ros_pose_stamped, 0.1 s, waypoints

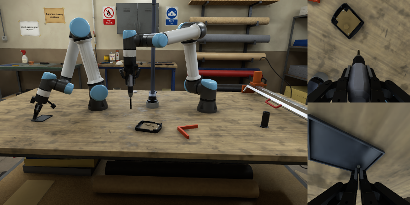R 346 -745 790, 16 -37 -91, 93 38 1, 2. L 340 -121 1026, 1 0 -100, 50 -86 0, 31. Camera 1589 66 1260, -96 -3 -28, -4 100 1
right_pose: {position: {x: 0.3462, y: -0.7449, z: 0.7903}, orientation: {x: 0.546, y: 0.812, z: -0.111, w: 0.175}}
right_gripper: {position: 0.0019}
left_pose: {position: {x: 0.3405, y: -0.1213, z: 1.0264}, orientation: {x: 0.966, y: 0.260, z: 0.005, w: 0.001}}
left_gripper: {position: 0.0314}

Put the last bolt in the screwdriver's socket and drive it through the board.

right_pose: {position: {x: 0.3463, y: -0.7453, z: 0.7883}, orientation: {x: 0.543, y: 0.814, z: -0.108, w: 0.175}}
right_gripper: {position: 0.0000}
left_pose: {position: {x: 0.3405, y: -0.1216, z: 1.0274}, orientation: {x: 0.966, y: 0.260, z: 0.005, w: 0.001}}
left_gripper: {position: 0.0218}
